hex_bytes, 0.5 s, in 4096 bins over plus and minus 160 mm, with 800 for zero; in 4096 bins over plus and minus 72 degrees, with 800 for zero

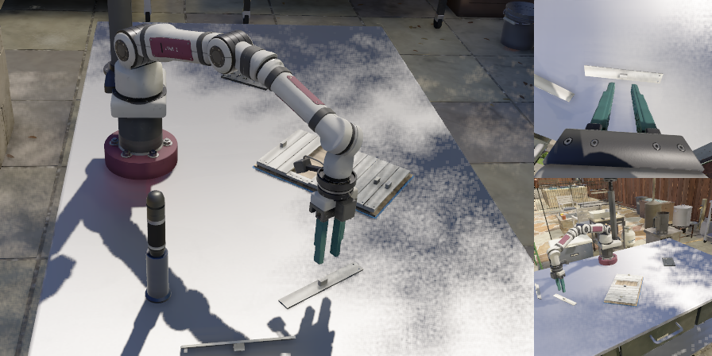R 168 844 1015, 1 100 -4, 78 2 62, 30. Camera 925, 4 56 83, 100 -7 0

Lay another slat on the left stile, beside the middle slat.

8118079847EA828810A15
